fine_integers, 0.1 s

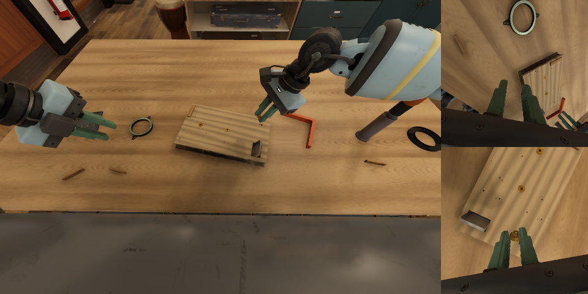R 534 -122 112, 1 36 -93, 89 42 17, 16. L 425 280 175, 32 -35 -88, 65 -60 47, 24. Base. Camera 201 1 475, 51 1 -86, 1 -100 0
53434,-12233,11193,-15334,-24868,-4705,1581,42454,28033,17524,24540,10553,2233,2428,0,0,0

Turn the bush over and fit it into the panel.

55069,-13922,9652,-17623,-25187,-1592,49,42347,28596,17439,24825,10665,2426,2428,0,-1,0
